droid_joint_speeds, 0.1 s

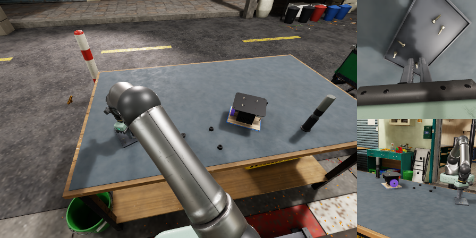R joints -33 53 -9 75 3 58 143, 588 271 23, -5 -10 -99, 89 -46 0, 11. Torso joints 441. Base. Camera 12 135 694, 69 -13 -71, -18 -98 0

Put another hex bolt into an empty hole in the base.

[0.00, 0.02, 0.00, 0.00, 0.00, -0.03, 0.00, 0.90, 0.000, 0.000, 0.000, 0.00]
